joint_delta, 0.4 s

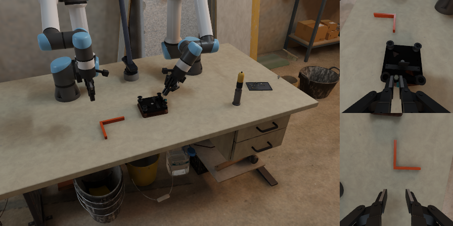R joints -6 -15 125 110 90 -96, 431 -327 961, 0 0 -100, 100 0 0, 40. L joints 11 3 133 143 55 -77, 416 74 877, -2 -58 -82, -100 0 3, 11. Camera 1672 -469 1715, -74 33 -59, 40 91 1

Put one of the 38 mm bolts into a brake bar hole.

L500507503509500499489
